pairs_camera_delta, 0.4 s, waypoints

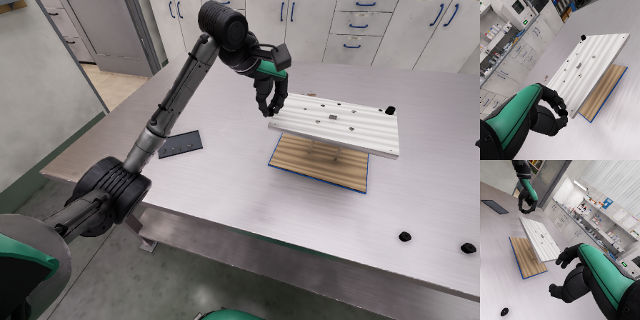R 382 -4 294, -5 38 92, -30 -89 35, 42, tips 15 18 124, 24 75 125, 6 76 125, -10 41 66, -21 39 59. L 70 -120 491, 5 66 75, -73 53 -43, 11, tips 16 -36 123, 24 -62 125, 6 -61 125, -10 -43 56, -22 -42 51. Base. Head 18 39. Camera 492, -5 -66 -75

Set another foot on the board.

R: position x=+0 y=+0 z=+0 grip=+1 thumb thumb_x=+0 thumb_y=+0 thumb_z=+0 index index_x=+0 index_y=+0 index_z=+0 middle middle_x=+0 middle_y=+0 middle_z=+0 ring ring_x=+0 ring_y=+0 ring_z=+0 little little_x=+0 little_y=+0 little_z=+0 | L: position x=+15 y=+9 z=+7 rotation rx=+0.1 ry=+0.2 rz=-0.2 grip=-11 thumb thumb_x=+0 thumb_y=-6 thumb_z=-2 index index_x=-1 index_y=+3 index_z=-1 middle middle_x=+0 middle_y=+4 middle_z=-2 ring ring_x=+0 ring_y=+0 ring_z=+0 little little_x=+0 little_y=+0 little_z=+0
